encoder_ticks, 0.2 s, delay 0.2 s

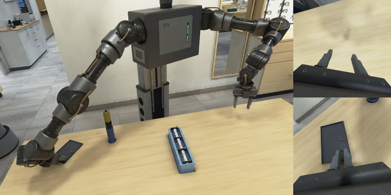R joints 27 59 -126 18 -46 80 117, 75 -693 19, -38 52 -76, 81 58 0, 12. L joints 81 39 -115 118 -65 -20 118, 400 268 115, 0 0 -100, 73 68 0, 60. Torso joints 832. Base. Camera 904 -647 744, -75 43 -51, 53 84 -7
2353,2714,613,2247,1522,2957,3384,12,2975,2497,740,3387,1304,1824,3396,60,832,0,0,2048

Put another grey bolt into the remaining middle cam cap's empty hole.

2347,2712,613,2243,1537,2961,3397,0,2976,2496,740,3388,1303,1824,3399,60,832,0,0,2048
